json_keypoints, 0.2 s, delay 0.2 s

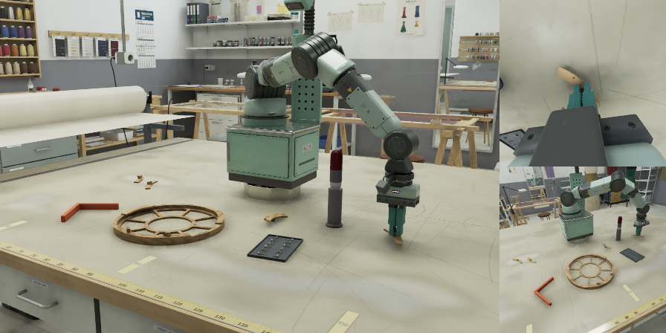R 242 501 33, 0 0 -100, -2 100 0, 7. Camera 1460 827 465, -83 -52 -22, -53 85 0
{"arm": {"points": [241.6, 500.4, 153.0, 241.9, 487.5, 32.9, 241.3, 514.3, 33.0]}}

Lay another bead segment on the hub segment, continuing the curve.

{"arm": {"points": [276.4, 435.8, 194.7, 275.8, 425.8, 74.7, 277.4, 446.0, 74.7]}}
